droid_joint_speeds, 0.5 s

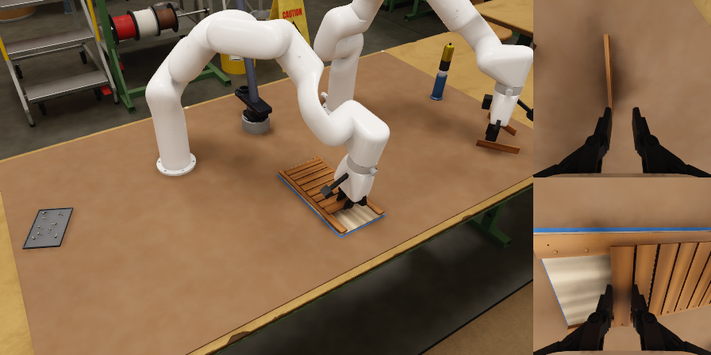R joints 53 41 -23 92 25 63 108, 509 5 42, -22 -1 -97, -97 -2 22, 24. L joints 2 27 -34 113 20 46 -6, 525 586 76, 1 0 -100, 60 -80 0, 28. Camera 1214 -667 900, -67 39 -64, 51 86 -1

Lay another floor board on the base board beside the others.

[0.00, 0.00, 0.00, 0.00, 0.00, 0.00, 0.01, 0.55, -0.12, 0.13, 0.09, 0.07, 0.12, -0.19, -0.15, 0.80]
